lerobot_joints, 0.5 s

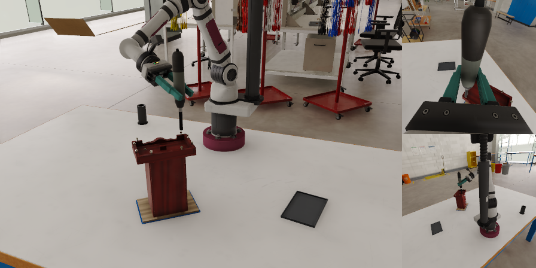R joints 29 19 105 34 101 24, 404 29 333, 31 86 -40, 94 -34 0, 32. Camera 1274 463 649, -83 -37 -41, -40 92 -2
{"j1.pos": 28.7, "j2.pos": 19.1, "j3.pos": 104.9, "j4.pos": 34.1, "j5.pos": 101.0, "j6.pos": 24.4, "grip.pos": 40}

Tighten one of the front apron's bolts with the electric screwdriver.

{"j1.pos": 28.7, "j2.pos": 20.0, "j3.pos": 105.9, "j4.pos": 34.8, "j5.pos": 99.8, "j6.pos": 23.2, "grip.pos": 0}
